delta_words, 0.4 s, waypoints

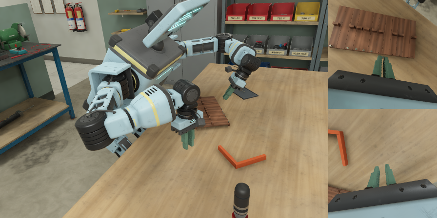R 46 568 785, 0 100 0, -78 0 -63, 17. L 275 609 1236, -54 84 -1, 0 1 100, 6. Base. Camera 674, -3 47 88, 100 7 0

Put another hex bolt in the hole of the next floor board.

R up 1 tipaway 0 L left 20 down 27 near 12 ccw 4 tipleft 8 close 6 B500500500
